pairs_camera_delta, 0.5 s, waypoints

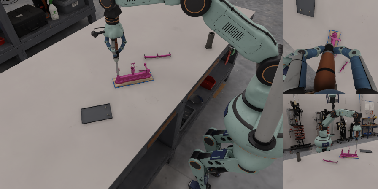R -127 -210 1037, 0 71 70, 4 -70 71, 22, tips 0 -26 145, 14 6 143, -14 7 143. Base. Camera 836, -1 -69 -73

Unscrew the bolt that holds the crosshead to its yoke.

position x=-6 y=+1 z=-3 rotation rx=-0.4 ry=-35.4 rz=-37.3 grip=-14 thumb thumb_x=+1 thumb_y=+30 thumb_z=-17 index index_x=-23 index_y=-20 index_z=-20 middle middle_x=+21 middle_y=-18 middle_z=-17
